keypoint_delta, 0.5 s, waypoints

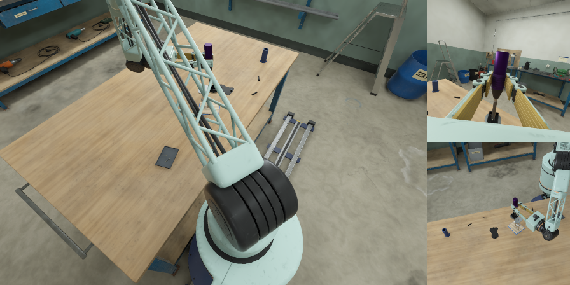R -27 515 833, 100 -1 -4, -4 0 -100, 36. Base. Camera 825, 0 82 58, 100 0 0

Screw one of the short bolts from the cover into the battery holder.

R500510499500500489500500511 B500500500
